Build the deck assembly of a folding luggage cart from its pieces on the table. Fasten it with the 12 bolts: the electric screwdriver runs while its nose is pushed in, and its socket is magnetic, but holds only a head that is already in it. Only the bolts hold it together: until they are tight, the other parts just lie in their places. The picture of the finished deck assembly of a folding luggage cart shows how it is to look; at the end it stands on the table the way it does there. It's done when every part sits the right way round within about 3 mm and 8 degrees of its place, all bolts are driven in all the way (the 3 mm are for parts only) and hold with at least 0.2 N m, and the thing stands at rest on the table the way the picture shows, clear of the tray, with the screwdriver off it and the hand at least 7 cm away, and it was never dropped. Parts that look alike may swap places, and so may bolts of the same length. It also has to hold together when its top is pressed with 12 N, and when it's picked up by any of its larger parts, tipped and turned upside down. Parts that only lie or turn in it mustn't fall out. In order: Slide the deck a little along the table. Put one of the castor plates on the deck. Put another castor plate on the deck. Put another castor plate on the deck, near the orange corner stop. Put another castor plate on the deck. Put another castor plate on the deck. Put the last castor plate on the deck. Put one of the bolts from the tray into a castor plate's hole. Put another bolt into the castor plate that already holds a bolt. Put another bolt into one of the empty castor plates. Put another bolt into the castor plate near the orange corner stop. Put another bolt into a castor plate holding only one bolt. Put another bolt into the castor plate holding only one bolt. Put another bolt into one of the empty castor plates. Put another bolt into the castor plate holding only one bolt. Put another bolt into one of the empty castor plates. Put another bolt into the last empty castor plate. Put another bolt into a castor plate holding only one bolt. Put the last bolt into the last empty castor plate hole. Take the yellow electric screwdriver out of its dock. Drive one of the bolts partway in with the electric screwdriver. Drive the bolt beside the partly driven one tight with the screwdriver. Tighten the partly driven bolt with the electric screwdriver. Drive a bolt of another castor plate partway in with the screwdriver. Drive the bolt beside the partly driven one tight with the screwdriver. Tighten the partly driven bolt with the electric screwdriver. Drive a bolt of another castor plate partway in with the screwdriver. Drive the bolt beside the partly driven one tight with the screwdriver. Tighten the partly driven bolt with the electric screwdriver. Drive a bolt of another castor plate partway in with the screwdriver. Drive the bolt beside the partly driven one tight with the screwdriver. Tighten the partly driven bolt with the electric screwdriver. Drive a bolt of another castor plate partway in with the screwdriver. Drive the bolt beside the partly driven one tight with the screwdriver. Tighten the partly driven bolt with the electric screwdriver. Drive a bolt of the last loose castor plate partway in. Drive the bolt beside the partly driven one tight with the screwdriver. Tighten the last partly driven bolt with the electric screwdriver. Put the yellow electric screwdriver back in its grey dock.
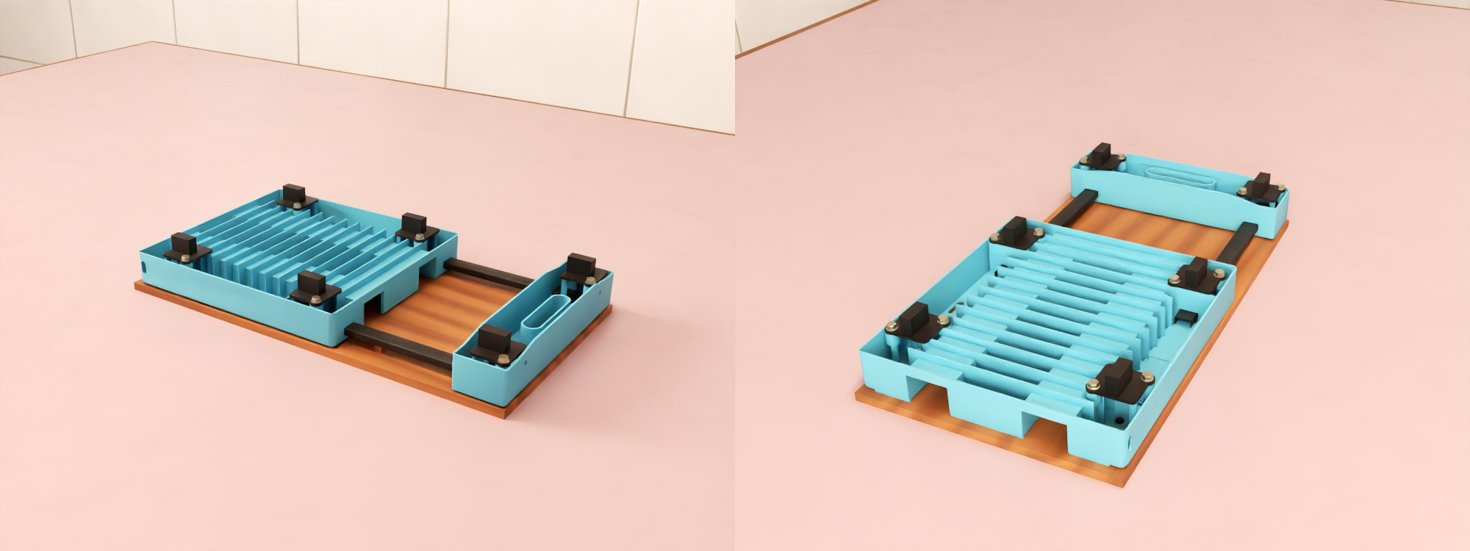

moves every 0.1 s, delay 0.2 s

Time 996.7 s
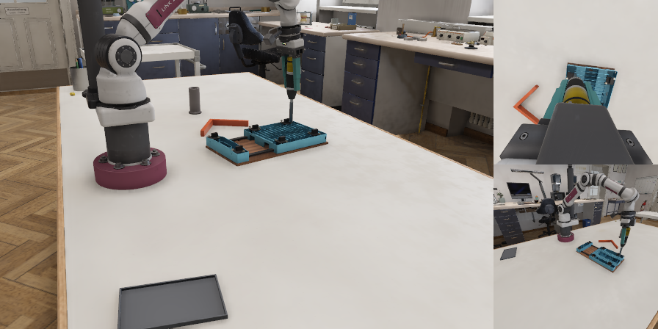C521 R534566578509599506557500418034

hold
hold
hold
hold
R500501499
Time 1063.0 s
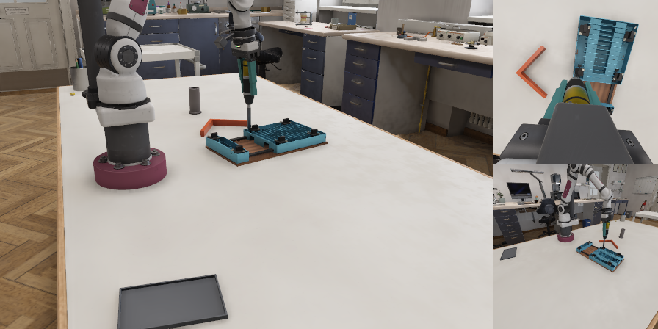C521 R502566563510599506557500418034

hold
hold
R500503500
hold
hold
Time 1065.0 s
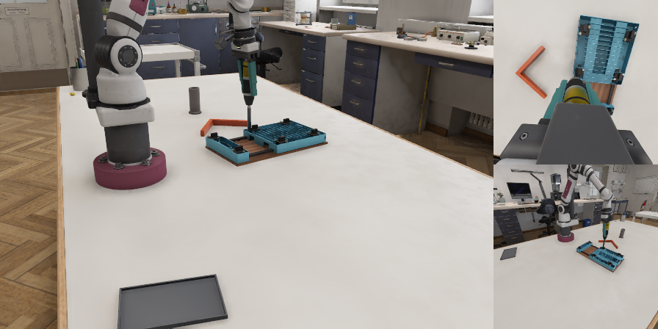C521 R502567564510599506557499418034

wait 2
R500504500
R499503502499500500500
R499502504497500499500
R497501506496500497500
R496502506496500497500
R496502507495500497500
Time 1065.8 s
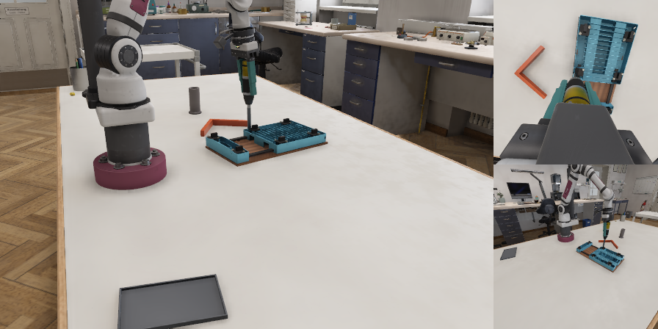C521 R502566565511599502557496418034

R495502508495500496500
R494503508495500496500
R495503508495499497500
R495503508496500497500
R495503508496500497500
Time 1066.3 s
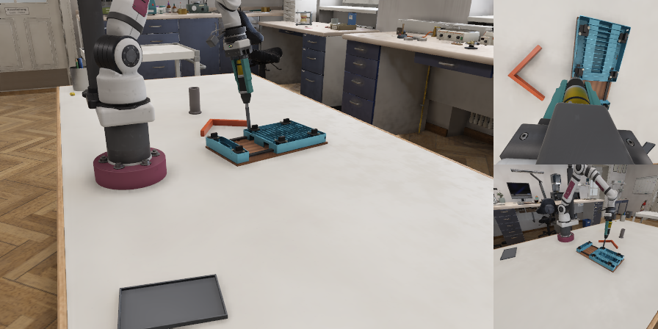C521 R499567568520597490556480419034

R495503508496500497500
R495503508496500498500
R495504508496500498500
R495504508497499498500
R495504507497499498500
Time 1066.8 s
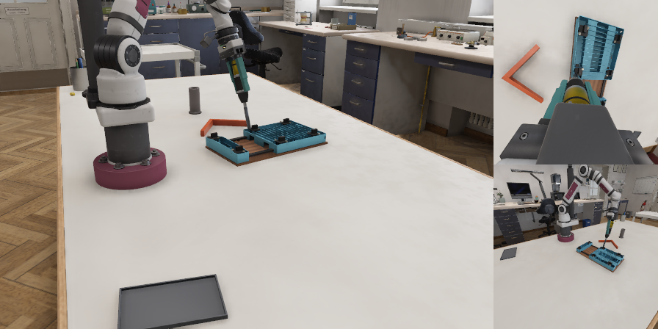C521 R497567571528593478553466423034

R495504507498500498500
R496504507498500498500
R496504507498500498500
R498503505499500500500
R499500502500500500500
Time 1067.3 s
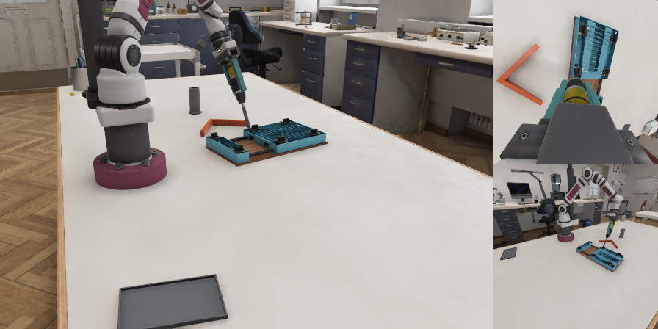C521 R495568574534588468551454427034

R500498500
R501496499
R502490498501500501500
R503485496504500503500
R507485492508500506500
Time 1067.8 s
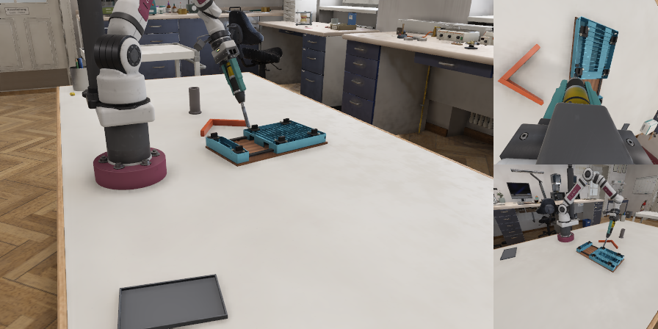C521 R495568575534588468551454427034

R512486488511500508500
R518489485513500509500
R522492483514500509500
R524495483514500509500
R523496484514500509500
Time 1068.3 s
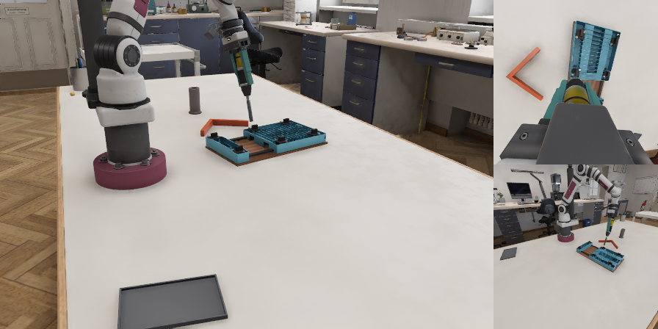C521 R501561569523596485556475421033

R519497488511500507500
R513498492507500505500
R507499495503500502500
hold
R501499500
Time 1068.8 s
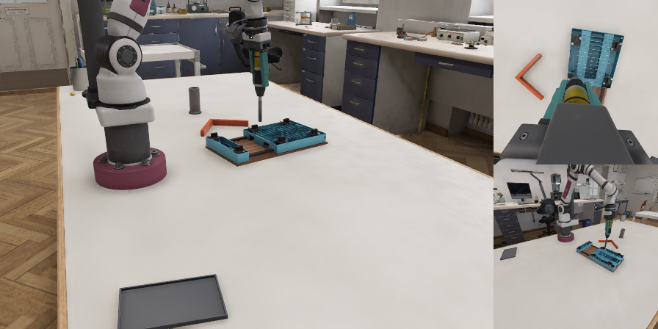C521 R510560563509599506557499418034

hold
hold
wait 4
R500499500501500501500
hold
hold
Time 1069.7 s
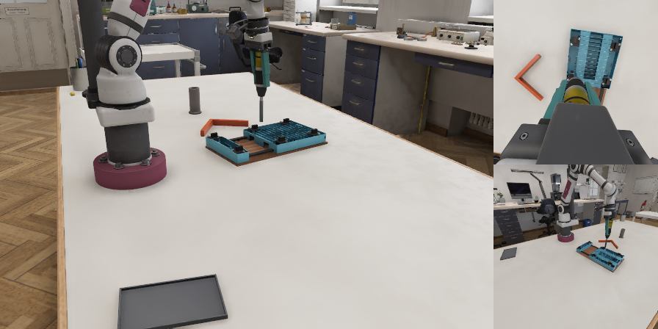C521 R511560563510599506557499418034

hold
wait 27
R498501498
R497502497
R496503497
R496504497
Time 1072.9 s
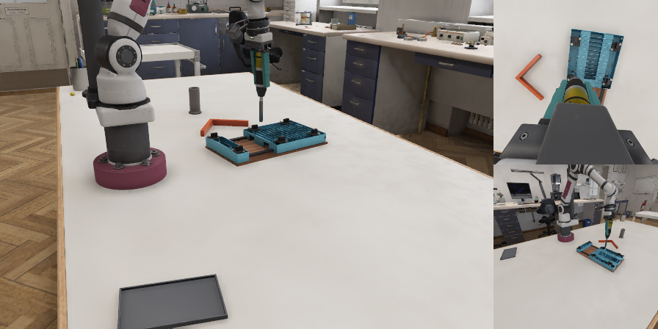C521 R511560562509599506557500418034

R497504498
R498504499
R499505500
R500506500
R500506500
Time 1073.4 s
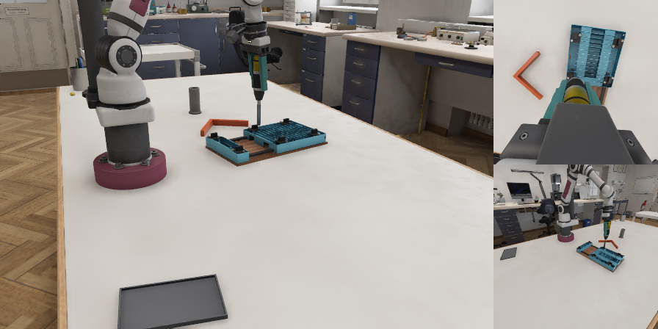C521 R509563561509599506557500418034

R500504500
R500504500
R500504499
R499504499
hold
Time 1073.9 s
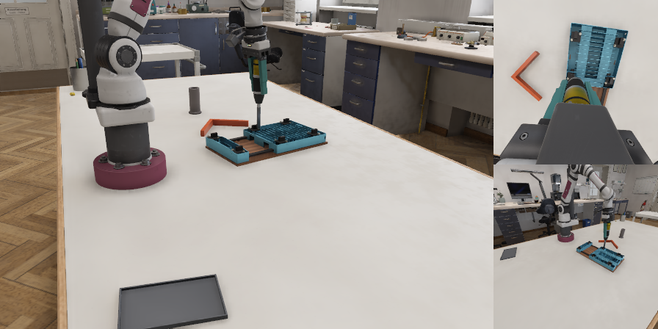C521 R509565561509599506557500418034

R499503500
R499503501
R499503500
hold
R499504500
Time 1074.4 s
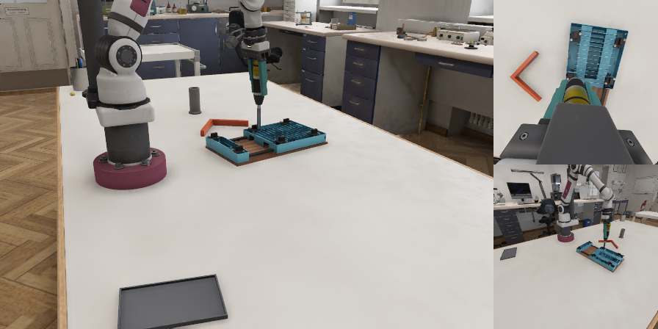C521 R509566561509599506557500418034

hold
hold
hold
hold
hold
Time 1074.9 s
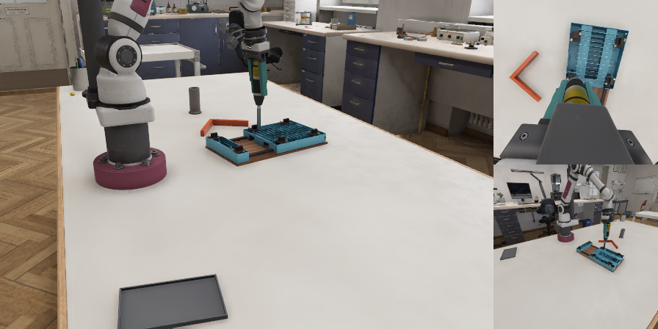C521 R509566561509599506557500418034

R499503500
hold
hold
hold
hold
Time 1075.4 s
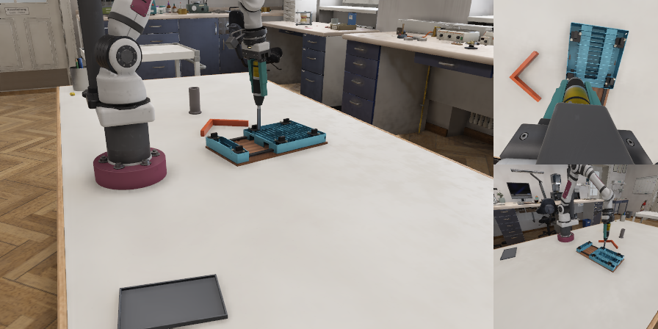C521 R509566561509599506557500418034

hold
R499503500
R499504499
R499504500500501500500
R499504500
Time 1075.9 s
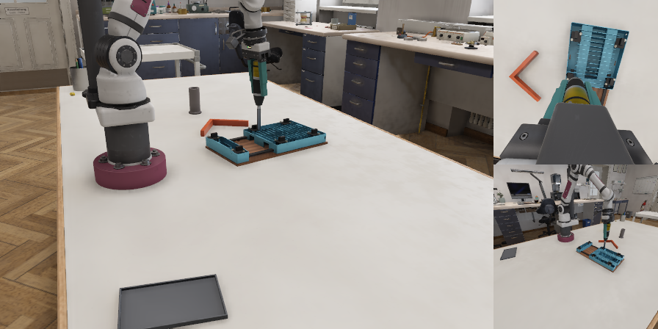C521 R509566561509599506558500418034

hold
hold
hold
hold
hold
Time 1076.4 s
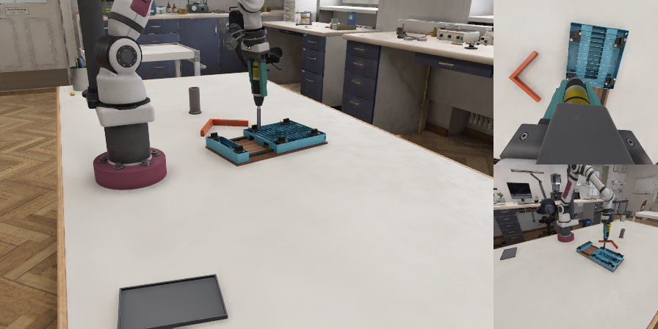C521 R509567561510599506557499418034

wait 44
R500503499501500501500
R502502498503500502500
R503501496504500503500
R504501495505500504500
R504502493506500504500
R505502492506501504500
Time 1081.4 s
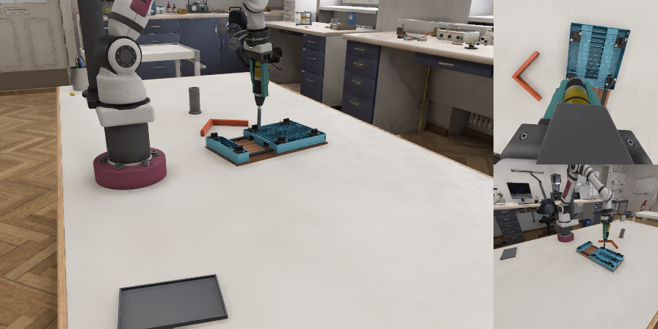C521 R510566560506599510557505418034

R505502492506501504500
R505503492506500504500
R505503492505500503500
R505503493505500503500
R505503493505500503500
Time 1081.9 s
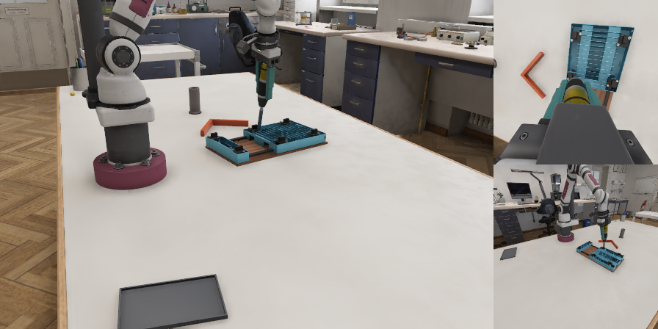C521 R512567557497597524556522420034

R505503492505500503500
R505503492504501503500
R505504493504501503500
R505504493503500503500
R505504493503500502500
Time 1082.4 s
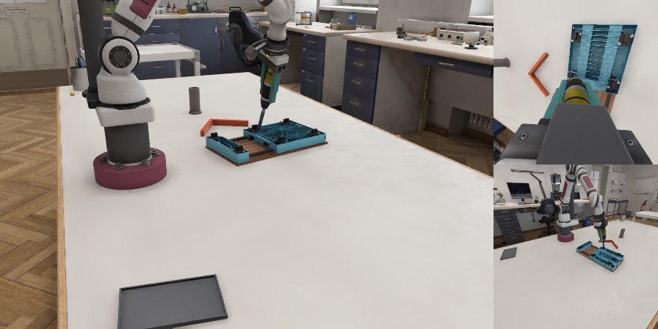C521 R514567553490593536553536423034

R504503493503500502500
R504503494503500502500
R503502496503500501500
R501500498
R500498499500500500500
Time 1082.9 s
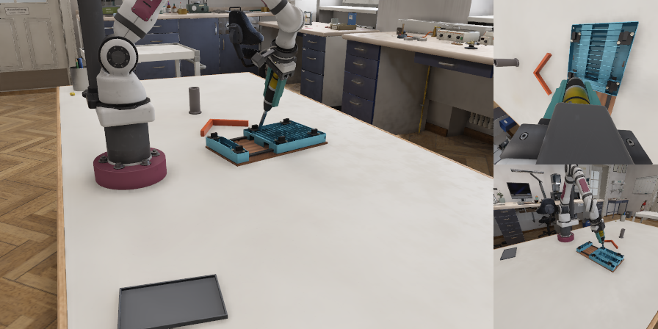C521 R516569551483588544551546427034

R499496501
R498492503499500499500
R497487504496500497500
R494484508493500495500
R491485514490500493500
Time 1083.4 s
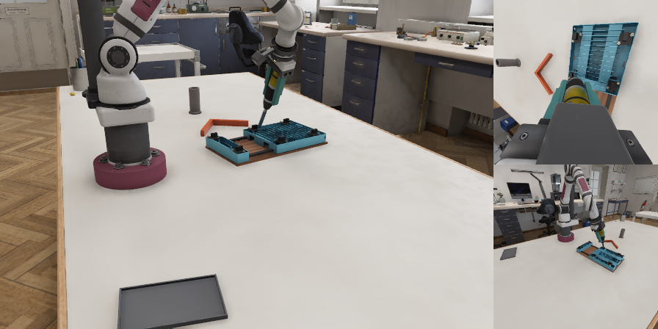C521 R516567551485589544551545427034

R487487521487500491500
R483488526485500491500
R481489528486500491500
R482489528487500490500
R485490523489500492500
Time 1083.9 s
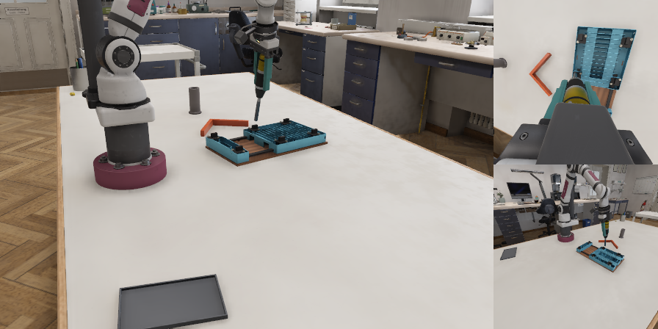C521 R510560559497597525556522420033

R488491517492500495500
R489492515496498498500
R487491517499495499500
R482489524500491500500
R475488534501487500500
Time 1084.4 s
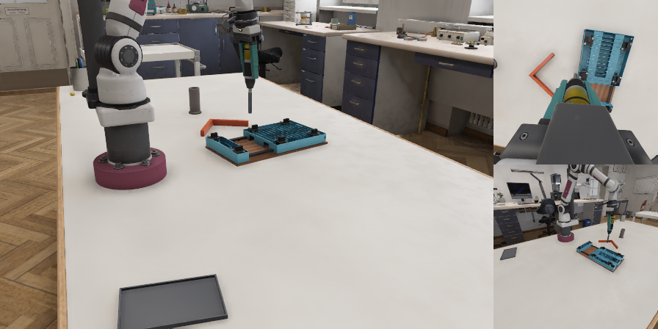C521 R502555571509599506559500419034

R471489540501485500500
R469490542501485500500
R469490543501485501500
R469490543501484501500
R469491543501484500500
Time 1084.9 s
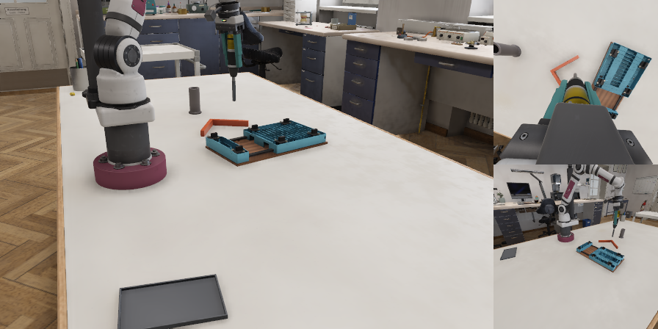C521 R488550590508599508576499435034

R469493543502485500500
R469495543502486501500
R468496543501486501500
R468497543501486500500
R468499544502487500500
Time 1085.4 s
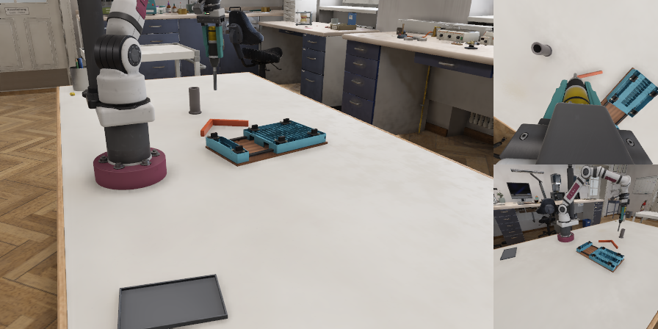C521 R472546612505599510591500458034

R468499544502488500500
R469499543502488501500
R475501535502490501500
R482504525501492500500
R489504515501495500500
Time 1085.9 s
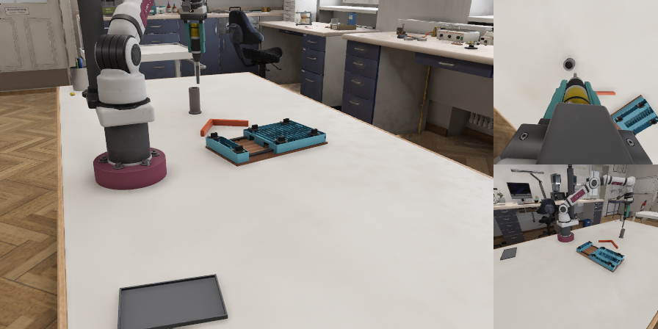C521 R456546634503599512598500479033

R496502507
hold
hold
hold
hold
hold
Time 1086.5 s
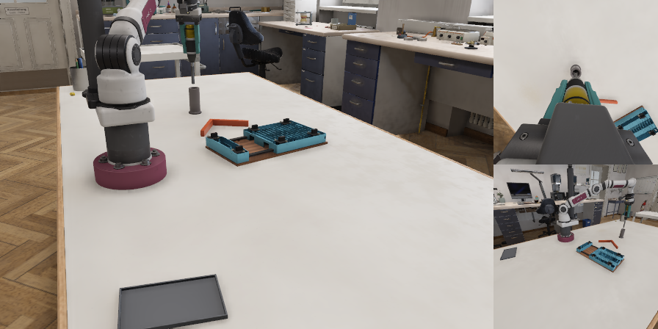C521 R452548639502599513599500485034

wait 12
R500502500
R500507501499500500500
R501513502
R500519502499500500500
R500524501
R500531500
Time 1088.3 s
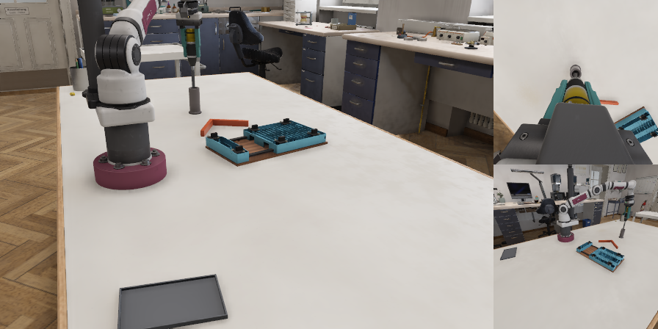C521 R453552640502599512599500485034

R500534500
R500529500
R500522500
R500515500
R500509500
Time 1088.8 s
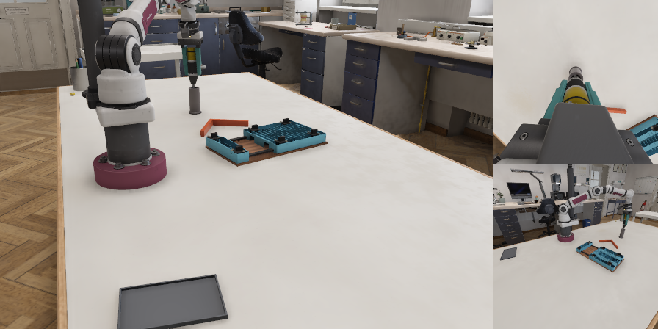C521 R453568640502599512599500484034

R500505500
R500504500
R500503500
R500502499
hold
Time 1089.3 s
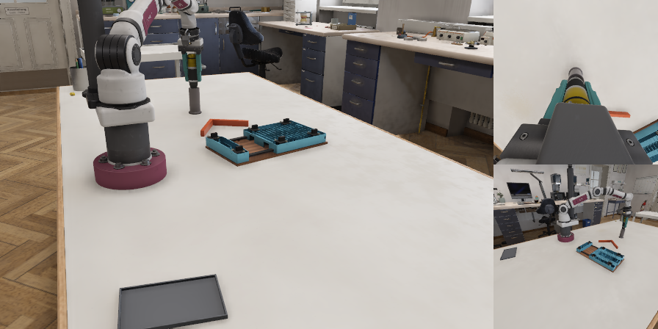C521 R453572640502599512599500484034

hold
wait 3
R499500499499500501517
hold
hold
hold
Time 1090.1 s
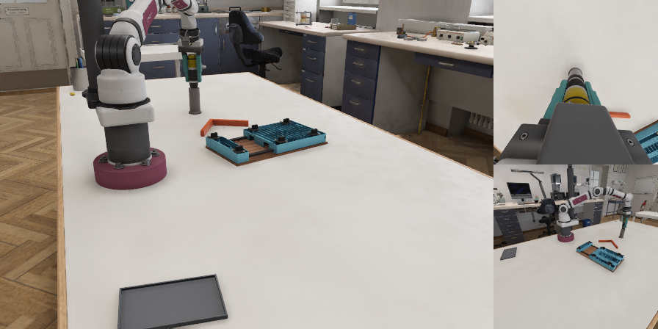C521 R453573640502599512599500484034

hold
hold
R500500500500500500510
R500496500
R500489500
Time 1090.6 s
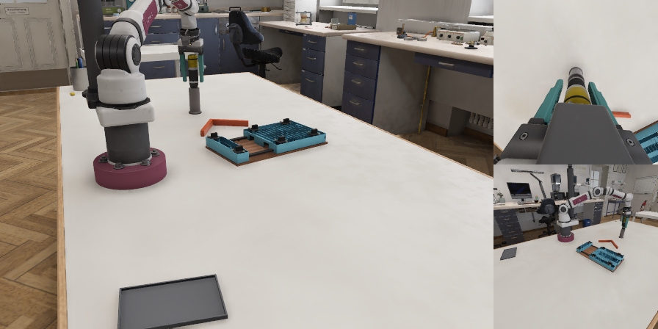C521 R452573640502599511599500484058

R500479500
R500470499501500500500
R500460498
R501455498501500499500
R501458498
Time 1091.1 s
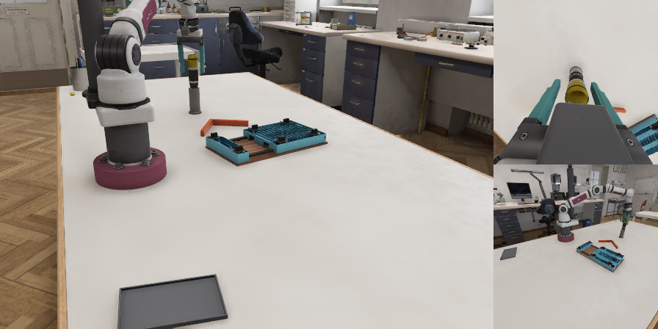C521 R452562640502599512599500484061

R500468498501500500500
R500479499
R500488500
R500495500
hold
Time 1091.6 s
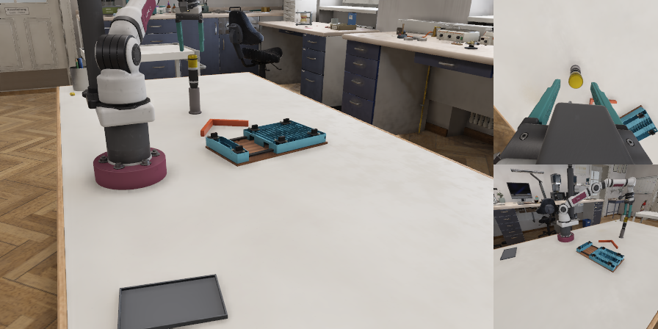C521 R453545639502599514599500485061

hold
hold
hold
hold
hold
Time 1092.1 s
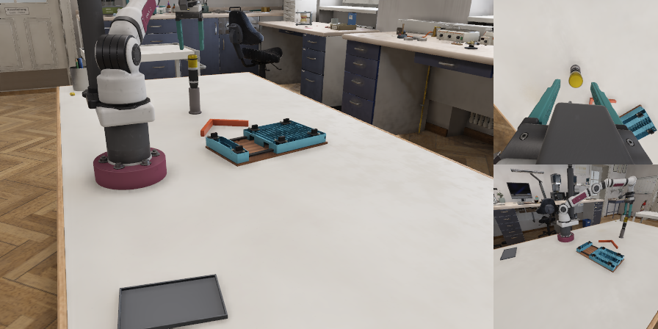C521 R453544639502599514599500485061

hold
hold
hold
hold
hold
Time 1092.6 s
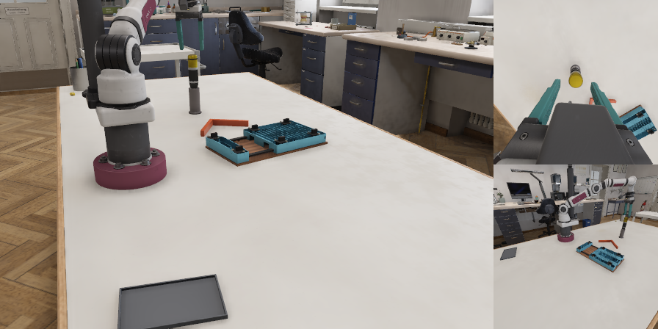C521 R453545639502599514599500485061

done
